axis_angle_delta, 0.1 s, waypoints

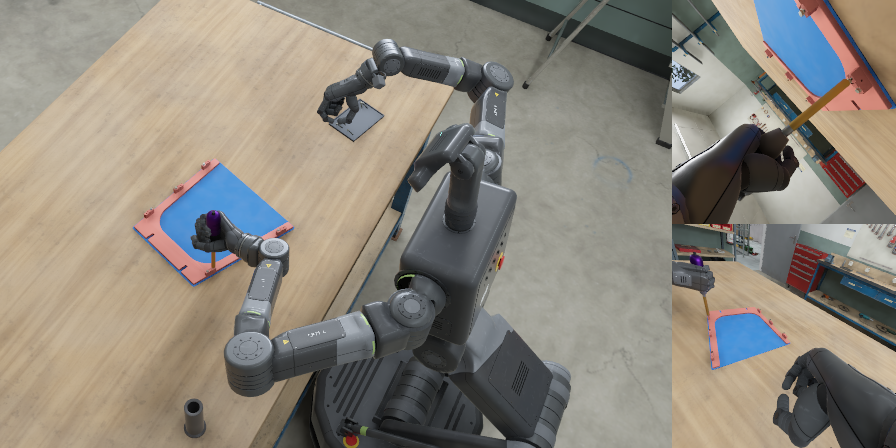R 452 -275 193, -13 32 -94, 93 36 0, 0, tips 17 36 106, 19 58 108, 6 43 74, -10 40 66, -21 39 60. L 597 203 162, 83 55 -9, -54 83 16, 0, tips 36 -63 103, 20 -36 71, 5 -35 71, -9 -30 66, -21 -29 65. Base. Camera 1 1030 1631, 17 -57 -80, -89 -44 12

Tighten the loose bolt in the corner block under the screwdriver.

right position: 0.0 0.1 0.0; rotation: 0.74 0.64 0.22 0.6; thumb: 0.0 0.0 0.0; index: -0.1 0.0 0.0; middle: 0.0 0.0 0.0; ring: 0.0 0.0 0.0; little: 0.0 0.0 -0.1
left position: 0.0 0.2 -0.7; rotation: 0.94 -0.35 0.02 0.7; thumb: -0.1 -0.2 -0.1; index: 0.2 -0.8 -1.4; middle: 0.0 -1.0 -1.6; ring: -0.1 -1.3 -1.3; little: -0.1 -1.0 -1.7
base: 0.0 0.0 0.0
